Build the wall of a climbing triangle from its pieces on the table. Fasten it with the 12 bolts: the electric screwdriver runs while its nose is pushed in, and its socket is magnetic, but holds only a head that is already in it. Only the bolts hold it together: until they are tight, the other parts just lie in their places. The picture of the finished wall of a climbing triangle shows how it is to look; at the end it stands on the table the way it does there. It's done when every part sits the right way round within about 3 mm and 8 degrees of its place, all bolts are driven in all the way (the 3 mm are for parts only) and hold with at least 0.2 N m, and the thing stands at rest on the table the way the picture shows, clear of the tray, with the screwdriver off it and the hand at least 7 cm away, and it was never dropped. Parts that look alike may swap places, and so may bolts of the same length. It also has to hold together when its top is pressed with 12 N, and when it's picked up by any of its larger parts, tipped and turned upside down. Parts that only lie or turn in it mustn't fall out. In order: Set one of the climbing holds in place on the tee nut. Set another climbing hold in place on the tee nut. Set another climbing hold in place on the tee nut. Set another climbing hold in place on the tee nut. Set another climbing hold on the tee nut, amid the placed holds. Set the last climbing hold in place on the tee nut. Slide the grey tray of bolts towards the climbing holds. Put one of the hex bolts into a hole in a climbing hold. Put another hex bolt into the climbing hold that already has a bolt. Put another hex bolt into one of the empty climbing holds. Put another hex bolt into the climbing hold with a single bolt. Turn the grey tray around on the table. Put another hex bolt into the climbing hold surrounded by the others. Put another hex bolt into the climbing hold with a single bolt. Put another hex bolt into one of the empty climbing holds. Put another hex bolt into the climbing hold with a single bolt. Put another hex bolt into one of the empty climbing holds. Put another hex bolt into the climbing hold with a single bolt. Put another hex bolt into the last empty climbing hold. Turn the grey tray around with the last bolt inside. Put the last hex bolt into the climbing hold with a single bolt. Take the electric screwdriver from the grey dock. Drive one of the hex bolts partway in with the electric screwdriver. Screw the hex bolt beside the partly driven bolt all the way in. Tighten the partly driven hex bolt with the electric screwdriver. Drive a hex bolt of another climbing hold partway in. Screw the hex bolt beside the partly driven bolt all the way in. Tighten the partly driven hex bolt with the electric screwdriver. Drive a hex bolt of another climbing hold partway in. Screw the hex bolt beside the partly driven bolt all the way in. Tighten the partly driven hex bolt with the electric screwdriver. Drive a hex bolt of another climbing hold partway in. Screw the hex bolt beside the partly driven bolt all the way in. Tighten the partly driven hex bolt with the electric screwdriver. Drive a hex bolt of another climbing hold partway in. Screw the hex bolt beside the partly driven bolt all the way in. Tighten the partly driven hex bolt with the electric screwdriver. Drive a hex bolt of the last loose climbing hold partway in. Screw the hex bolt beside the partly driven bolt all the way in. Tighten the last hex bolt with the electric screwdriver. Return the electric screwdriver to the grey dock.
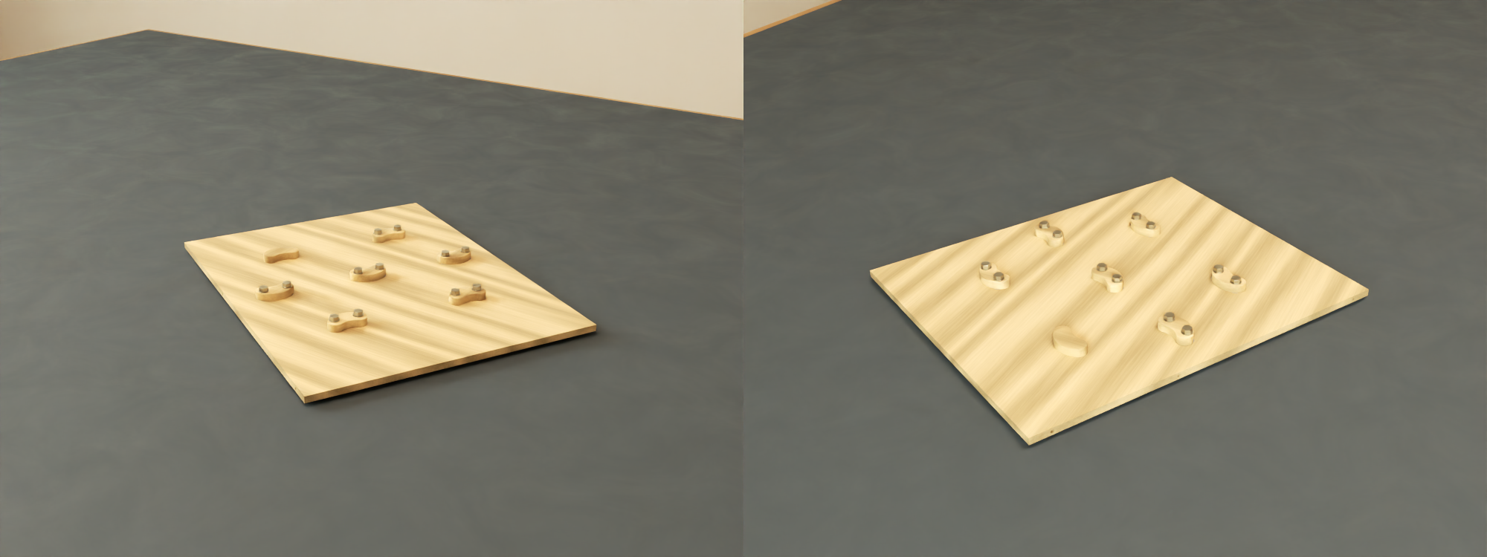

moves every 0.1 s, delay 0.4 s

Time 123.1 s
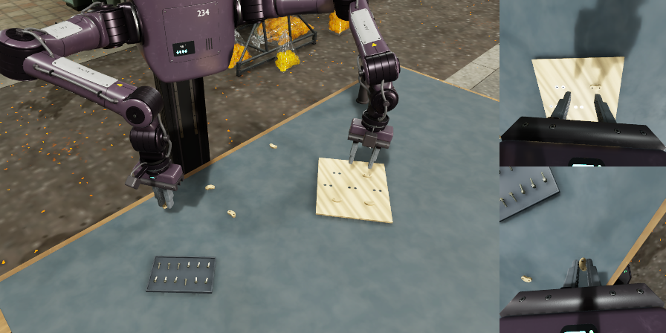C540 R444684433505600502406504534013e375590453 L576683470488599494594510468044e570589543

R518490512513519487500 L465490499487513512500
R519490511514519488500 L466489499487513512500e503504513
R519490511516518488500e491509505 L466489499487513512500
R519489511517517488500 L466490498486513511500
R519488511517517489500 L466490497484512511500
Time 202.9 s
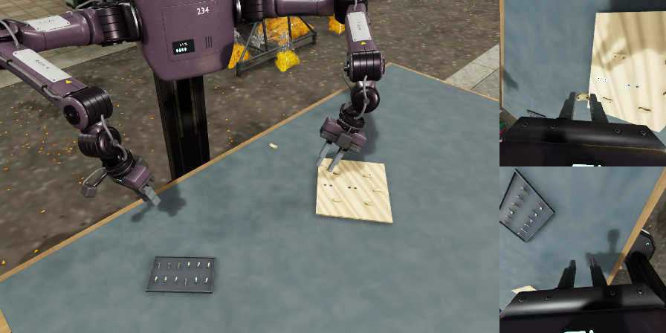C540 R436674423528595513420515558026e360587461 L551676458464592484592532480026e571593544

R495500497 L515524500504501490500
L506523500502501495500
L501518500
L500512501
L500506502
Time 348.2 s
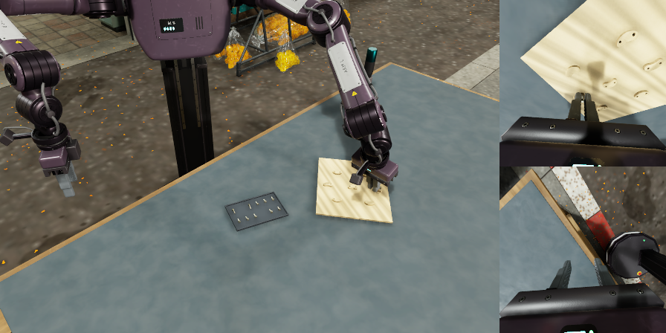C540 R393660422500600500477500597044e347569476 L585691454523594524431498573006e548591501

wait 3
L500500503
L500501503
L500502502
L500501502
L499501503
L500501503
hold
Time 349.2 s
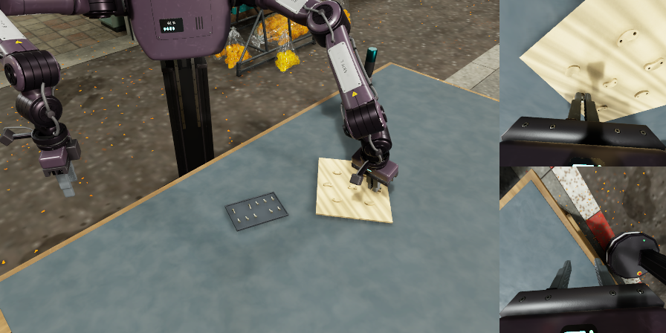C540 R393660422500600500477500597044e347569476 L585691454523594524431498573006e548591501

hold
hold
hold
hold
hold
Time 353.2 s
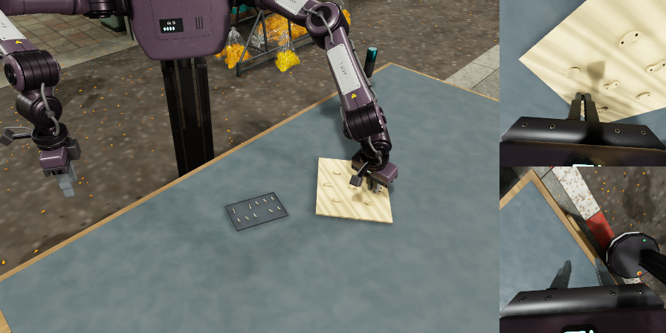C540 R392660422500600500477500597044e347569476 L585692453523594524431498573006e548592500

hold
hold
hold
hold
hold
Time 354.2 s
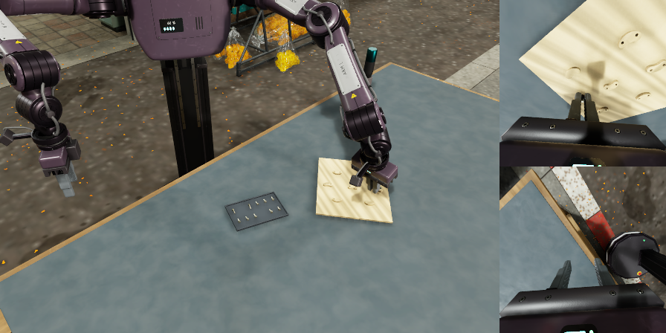C540 R393660422500600500477500597044e347569476 L585692453523594524431499573006e548592500

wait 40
L499500503500500500514
L499500503500500500507
hold
hold
L500499502
L500494502
L498488502
L496480502499499500500
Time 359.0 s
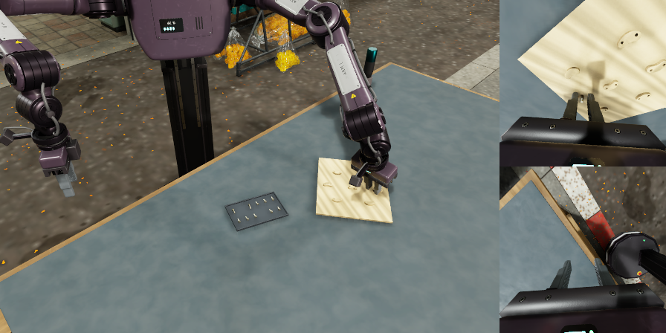C540 R393660422500600500477500597044e347569476 L585692454523594524431498573018e548592500

L494474502497498499500
L486477500493495498500e516476513
L477485498489493498500
L469493496484490498500
L463498495481487498500
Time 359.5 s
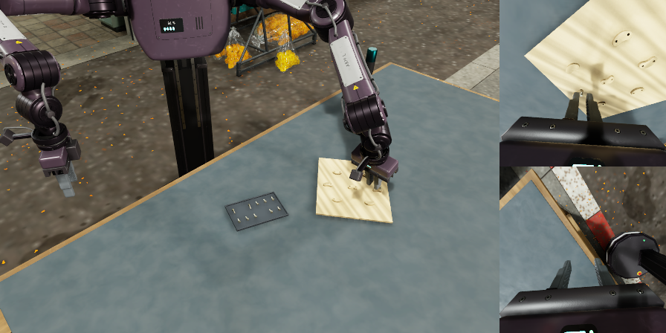C540 R393660422500600500477500597044e347569476 L584686454523595523431499572013e550589502

L459499494479486498500
L457499494478487499500
L457499494478487501500
L458499495478487502500
L457499495478487503500e502506503
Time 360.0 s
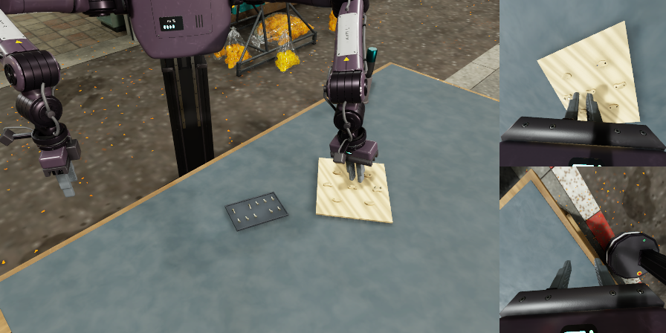C540 R393660422500600500477500597044e347568476 L569681451526597501420521556013e562579514

L456500494478487504500
L455499493478487504500
L454498493478488505500
L454498494478489507500
L457497495478489507500
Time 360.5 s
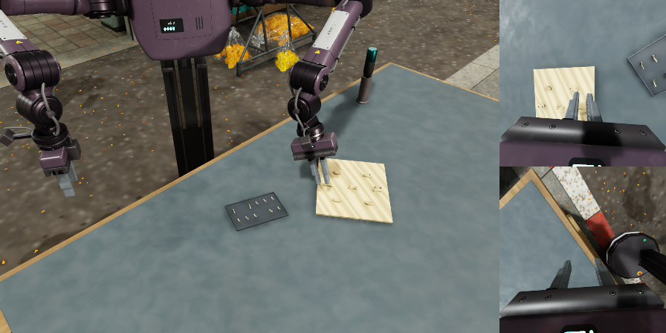C540 R393660422500600500477500597044e347569476 L545681448528590467409536521013e567581522

L457497495478490508500
L456496494478491509500e483518482
L458497494479492509500
L462499495480493508500
L470506497484495507500
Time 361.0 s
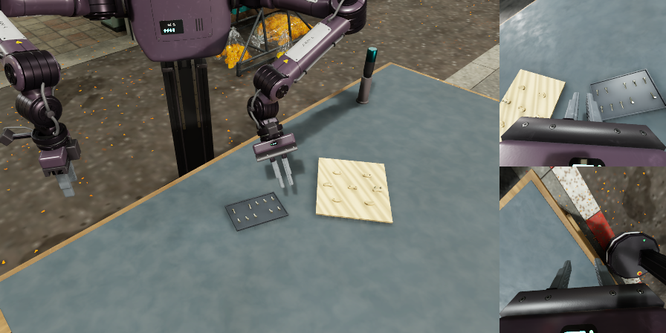C540 R392660422500600500477500597044e347570476 L518679443529572436404524484013e562591514

L478513499488497506500
L488516499493498503500
L496518500497499501500
L500516501
L501512501500501500500
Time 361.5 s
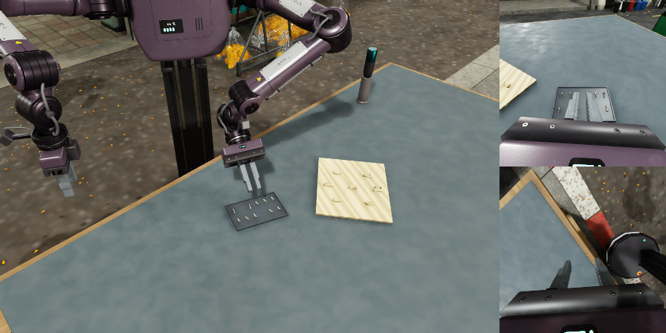C540 R392660422500600500477500597044e347569476 L500681440529553420405503468013e553597505

L501507501
L500502501
hold
hold
hold
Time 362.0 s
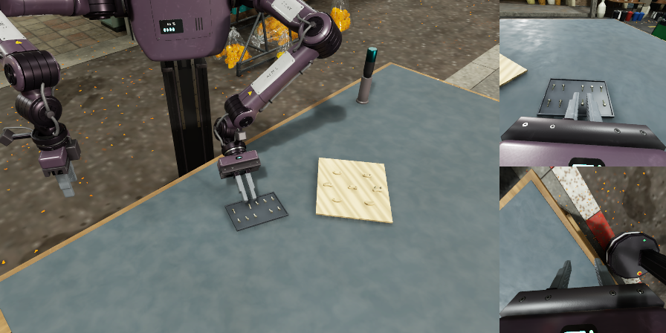C540 R392660422500600500477500597044e347569476 L498689440529550418406500467013e544598498

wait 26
L501502501
L501505501
L500507501500501500500
L499507501500502500500
L500505501
hold
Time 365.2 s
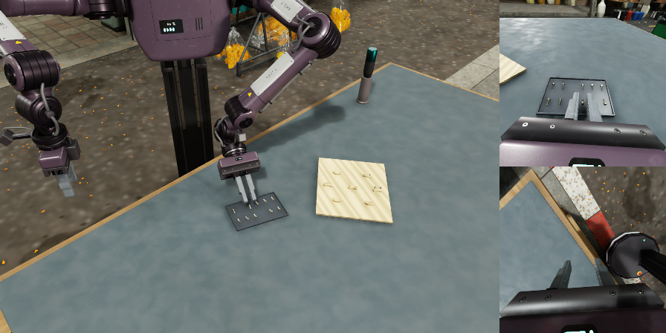C540 R392660422500600500477500597044e347569476 L498690440529550418406500467013e543598498

hold
hold
hold
hold
hold
hold
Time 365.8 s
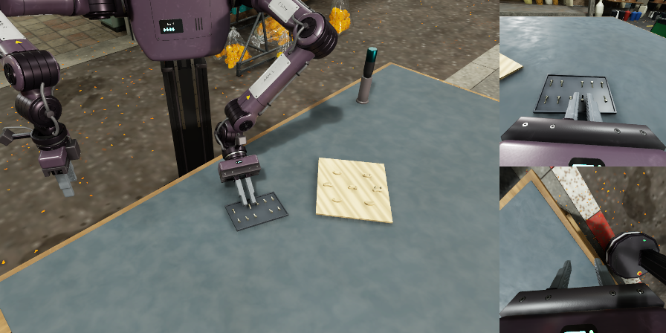C540 R392660422500600500477500597044e347569476 L498693440527550418405500469013e540597496

hold
hold
L501501500
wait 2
L500501501500500500497
hold
L501501501500500501497
L501501501501500501506
L501502501501500500506
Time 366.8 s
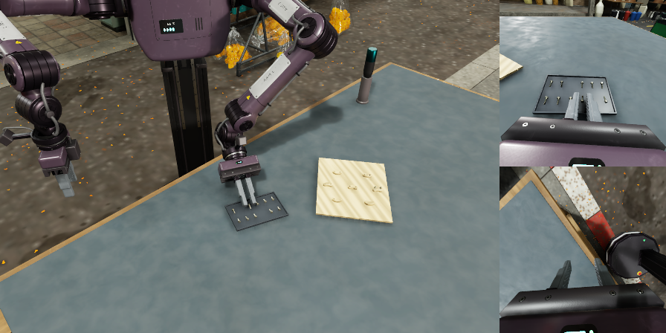C540 R392660422500600500477500597044e347569476 L498693440527550418405500469013e540597496

L501501501500500500506
L501501501500500500506
hold
hold
hold
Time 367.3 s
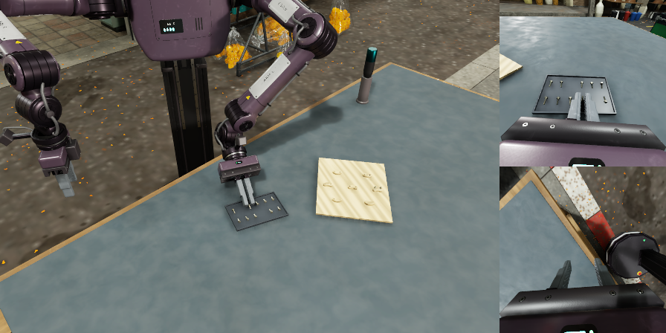C540 R392660422500600500477500597044e347569476 L498693439527549417405500469007e540597496

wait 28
L501499501501500500490
L501493501
L501482501500500501500
L502470501500500502500
L506469502502498505500
L513478502504496510500
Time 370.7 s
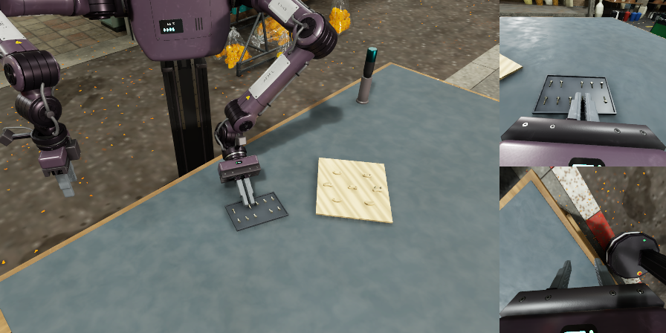C540 R392660422500600500477500597044e347569476 L498693439527550418405500469006e540597496

L522488501506495515500
L528494500507493519500
L531499501509491522500
L532502503511490522500
L532503503511489521500e520495530
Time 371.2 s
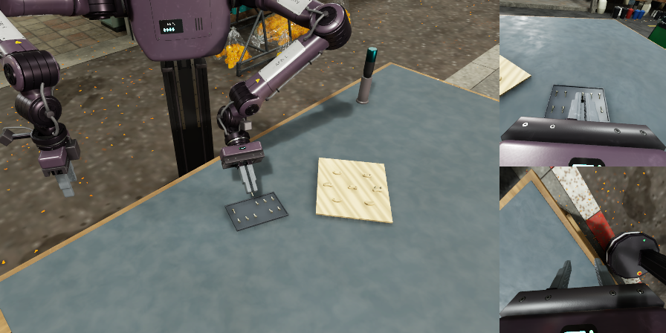C540 R392660422500600500477500597044e347569476 L501681440525555420406494466006e552593504

L532503504512488521500
L532502503512487521500
L532501503513487519500
L531499502514487518500
L531500503514486518500
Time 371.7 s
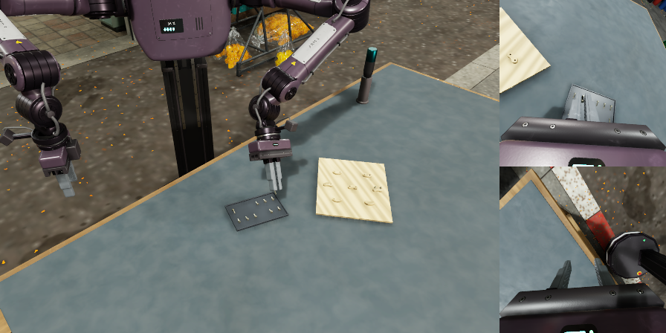C540 R393660422500600500477500597044e347569476 L517680440512575435422467447006e567589522

L531500504515485517500
L532500505516485516500
L532500504516485515500
L531500504516485514500
L530499503517486513500
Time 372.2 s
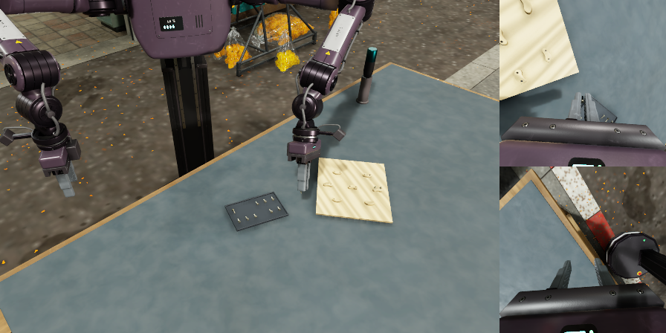C540 R393660422500600500477500597044e347568476 L535681442495590457454460421006e572587532

L528500502517486511500
L524502501515488509500
L519507502512490507500
L512510502508493504500e480506473
L505511502
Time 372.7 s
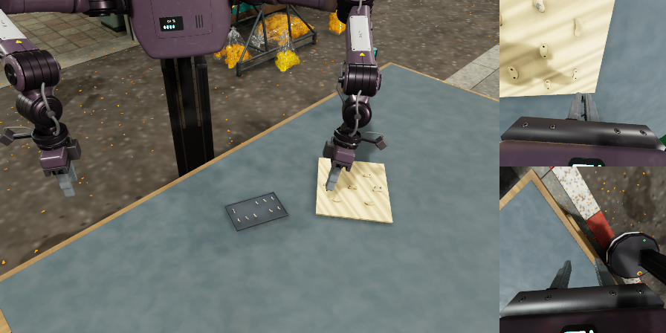C540 R393660422500600500477500597044e347568476 L553681443476596482489479403006e569587526

L502507502501499500500
L500504502
hold
L499500502
L499499502
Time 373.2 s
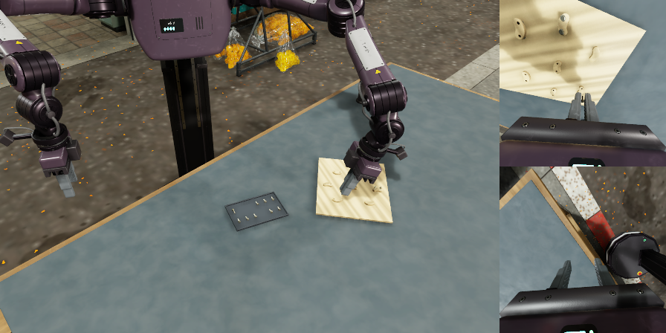C540 R393660422500600500477500597044e347569476 L561685443467594496506498400006e561590513

hold
hold
hold
hold
hold
hold
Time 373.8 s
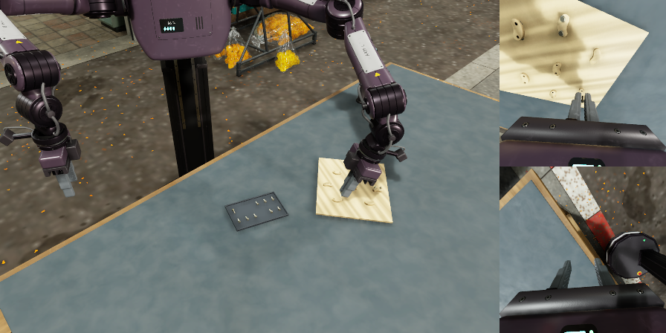C540 R393660422500600500477500597044e347569476 L562687444467594496506498400006e560591512

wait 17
L499500502
L499503502
L500506502
L500506502
L499505502
L499504502
L499503502
hold
L499501501
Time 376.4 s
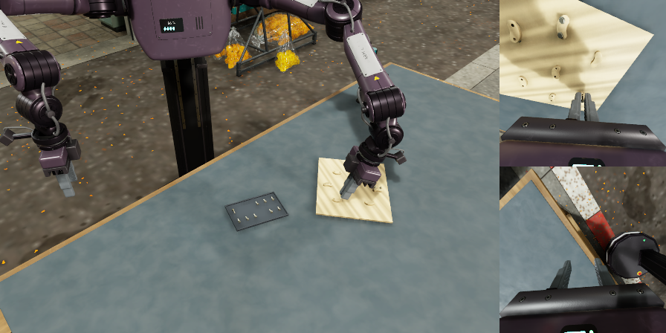C540 R393660422500600500477500597044e347569476 L562689444467594497506499400006e560592512

hold
hold
L499501502
hold
hold
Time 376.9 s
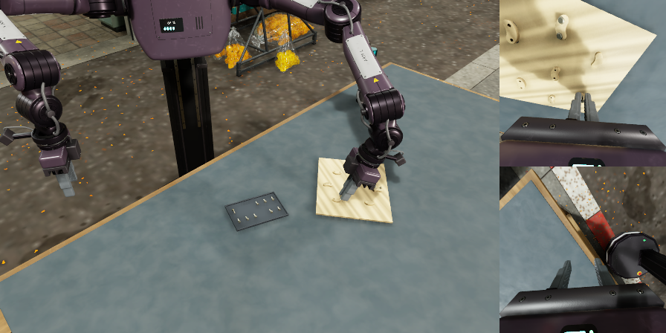C540 R393660422500600500477500597044e347569476 L562690444467594496506498400006e559593511

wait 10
L498500502
L498499502
L498498502
L499498502
L499500502
L499501502
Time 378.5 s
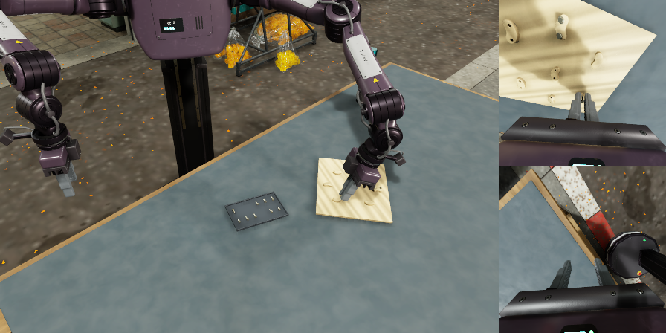C540 R393660422500600500477500597044e347569476 L561691444467594496506498400006e560593512

L499501502
L499502502
hold
hold
hold
hold
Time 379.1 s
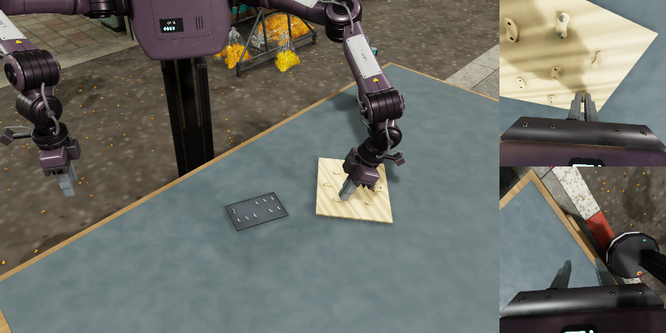C540 R393660422500600500477500597044e347569476 L561690444467594496506498400006e560593512

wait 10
L499501502
L500500502
L500499501
hold
L499499502
L499500502
hold
L500501502
hold
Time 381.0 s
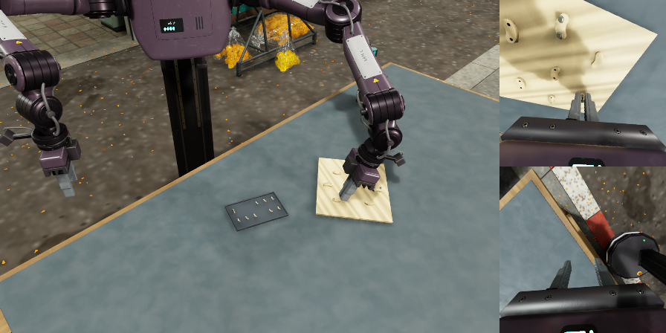C540 R393660422500600500477500597044e347569476 L562691444467594497506499400006e559593512

hold
hold
hold
hold
hold
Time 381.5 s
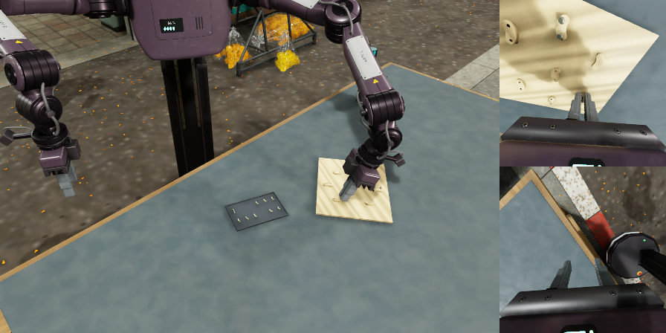C540 R393660422500600500477500597044e347569476 L562691444467594496506499400006e559593512

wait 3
L499500502
L499501503
L500501503
L500501502
L499501502
L498501502
hold
L499501502
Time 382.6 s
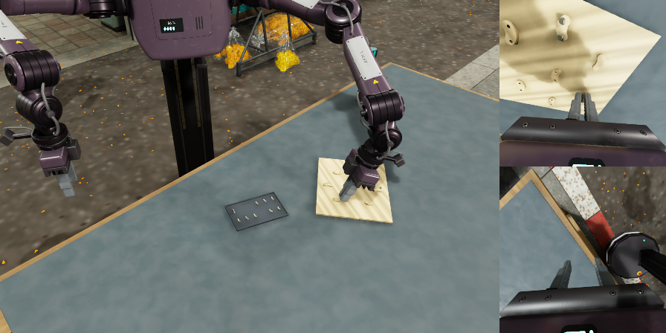C540 R393660422500600500477500597044e347569476 L562692444467594496506498400006e560593512

hold
hold
hold
hold
hold
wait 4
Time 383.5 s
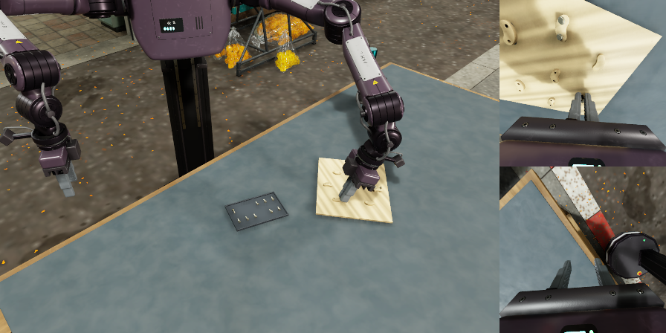C540 R393660422500600500477500597044e347569476 L562692444467594496506498400006e559594512

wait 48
L499501502500500500515
L499501502500500500504
L499498502
L499492502
L498482502499501499500
L496471501498502499500
L490473501495504497500
L481482500491507495500
L473492499487511492500
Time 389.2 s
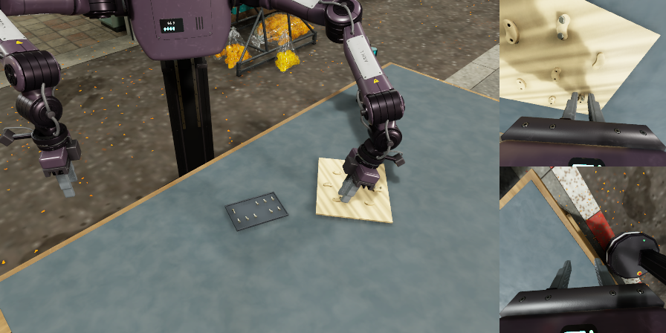C540 R393660422500600500477500597044e347569476 L562690444467594496506498400017e560593512

L467498496484514489500
L463501495483515488500
L463501496483515487500
L464500497484515486500
L465500497484514485500e499499498
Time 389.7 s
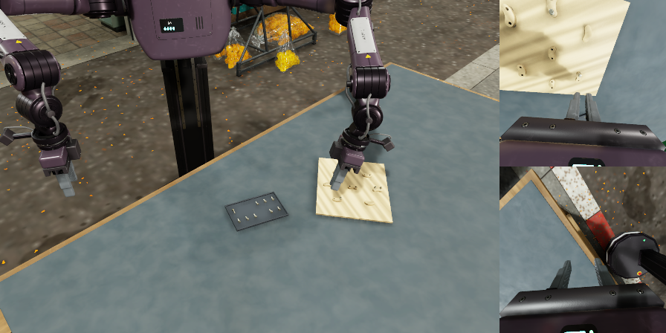C540 R393660422500600500477500597044e347569476 L552681444476596485491482402010e568587524

L464499497485514484500
L464498497486514483500
L464499497486514482500
L464499496486514482500
L464498497487513481500
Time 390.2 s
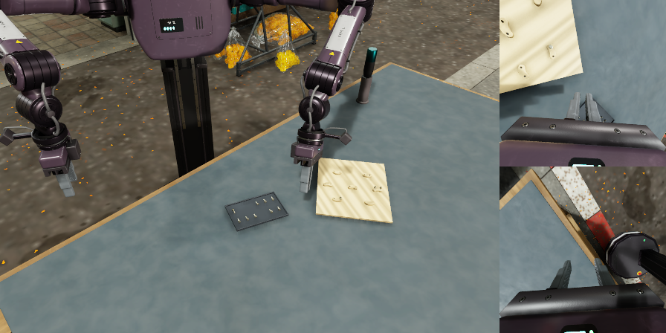C540 R393660422500600500477500597044e347569476 L532681441494591460457461419010e571587529

L464497497488512480500e478504467
L464497497489511479500
L465495495489510479500
L465495494490509479500
L465497495490509479500
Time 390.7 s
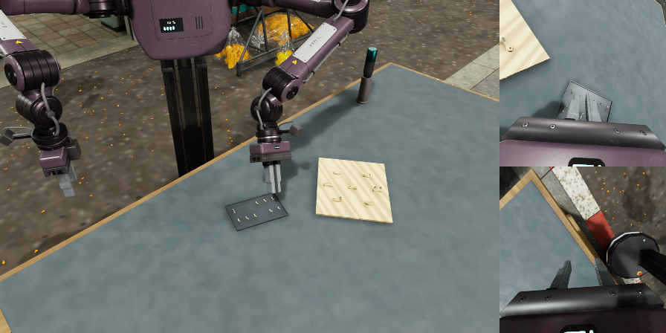C540 R393660422500600500477500597044e347569476 L512681439510578438425465444010e566590520

L469502497492507482500
L477510499494505486500
L486516501496503491500
L494519503498501495500
L499519503
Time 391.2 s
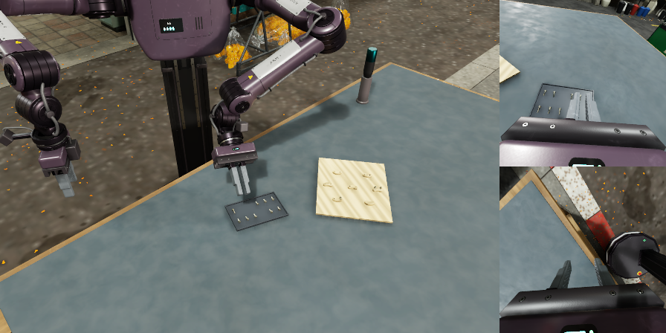C540 R392660422500600500477500597044e347569476 L492679435524557421407491465010e548596501

L501515502
L501509500
hold
L501500501
hold
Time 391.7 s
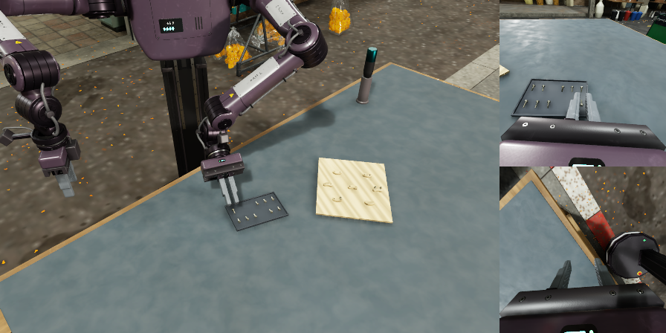C540 R392660422500600500477500597044e347569476 L487689435528550418405501468010e535603495

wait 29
L500500501499500500500
L500501501
L500502501
L501502502
L502502502
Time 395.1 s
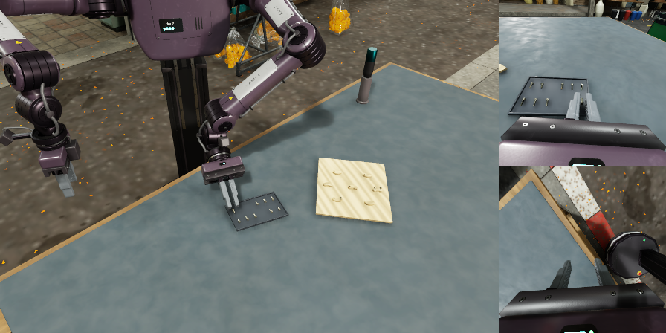C540 R392660422500600500477500597044e347569476 L487690435528550418405501468010e533603494

L503501502
hold
L502499502
hold
hold
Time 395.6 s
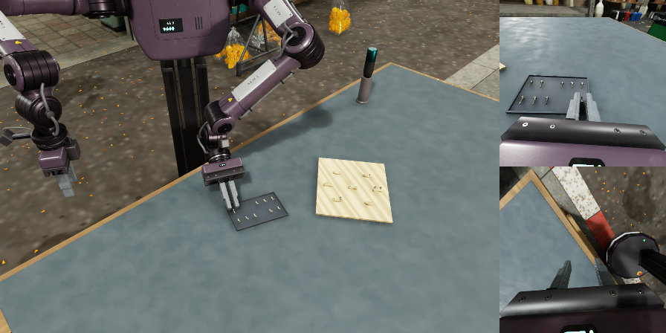C540 R392660422500600500477500597044e347569476 L487692435528550418405500468010e532603493

L500501501
L501503501
L501503502
hold
hold
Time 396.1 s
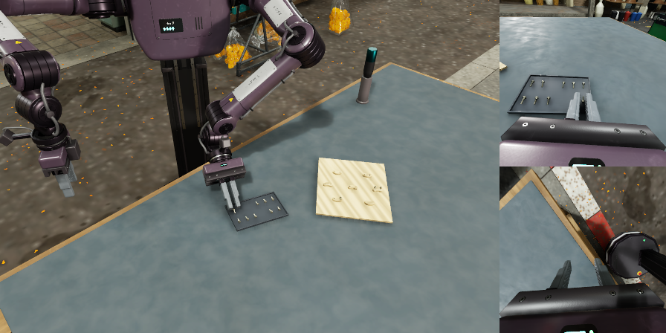C540 R392660422500600500477500597044e347569476 L488692436528550418405500468010e533602493

hold
hold
hold
hold
hold
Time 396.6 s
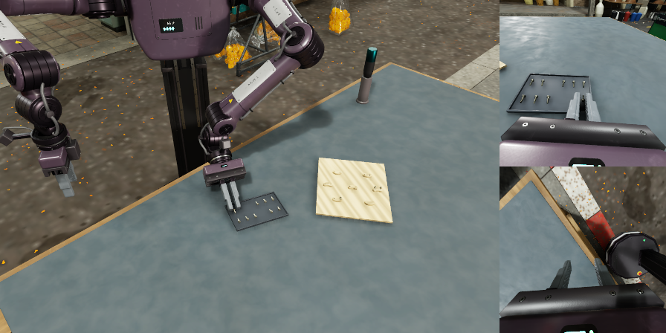C540 R392660422500600500477500597044e347569476 L488693436528549418405500468010e532603493

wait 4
L501500500
L501500500500500501497
hold
hold
L500500502500500500506
hold
L500500501500500500506
hold
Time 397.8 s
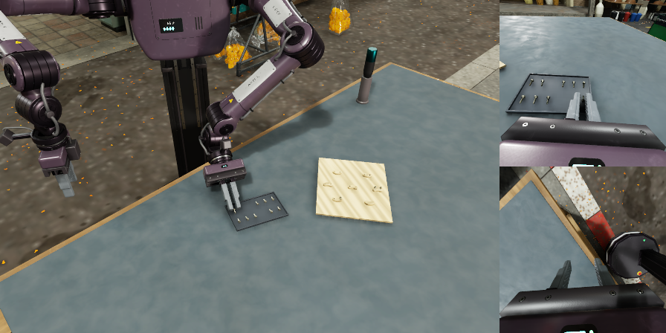C540 R392660422500600500477500597044e347569476 L488693436528549418405500468010e532602493

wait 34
L500498501500500500490
L500492501
L501483501
L504472501501500499500
L508469501503501497500
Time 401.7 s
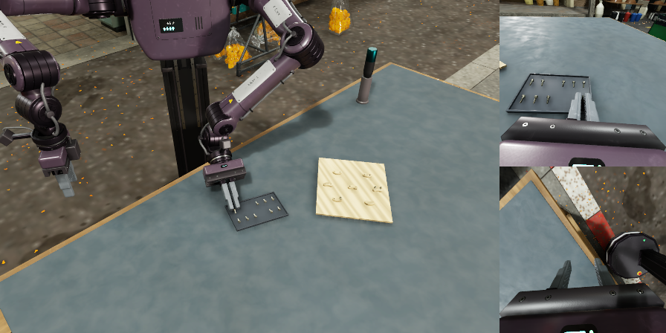C540 R392660422500600500477500597044e347569476 L488693436528549418405500468006e532603493

L513477502507503494500
L518487503512506491500
L523495503516509487500e512486504
L527499503518510486500
L530500503519511485500
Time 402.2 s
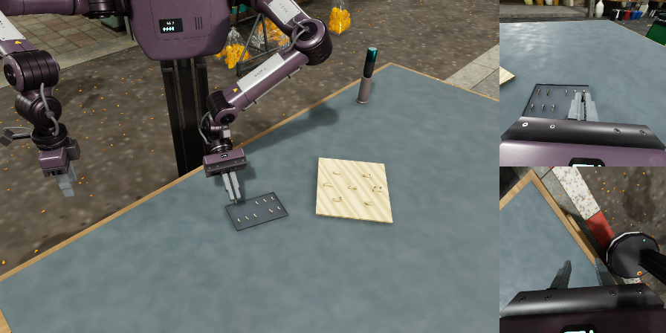C540 R392660422500600500477500597044e347569476 L489682436528551419405503469006e540601497

L531501503520512486500
L531501504520513487500
L530500505520513488500
L528500505519514489500
L528500505519515490500
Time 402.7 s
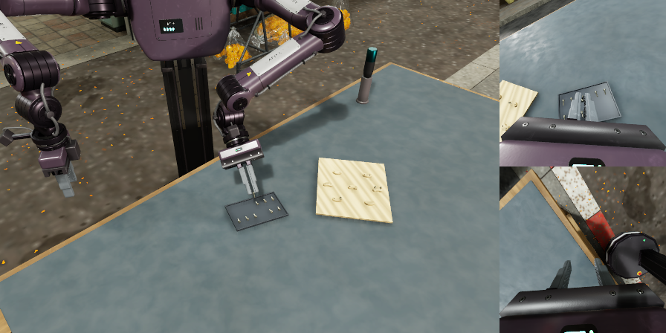C540 R392660422500600500477500597044e347569476 L502680437530567431406532490006e547593500

L528500505520515491500
L529499506520515491500
L530499506520516492500
L532500505520517493500e500489501
L531501505520517494500
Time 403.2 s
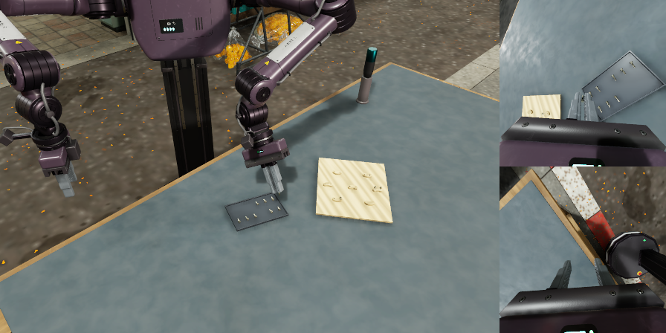C540 R392660422500600500477500597044e347569476 L520680439531583454420549534006e553581504

L530501506520517495500
L529499506520518496500e498503498
L529498506520518498500
L528500506519517499500
L525501505516515499500
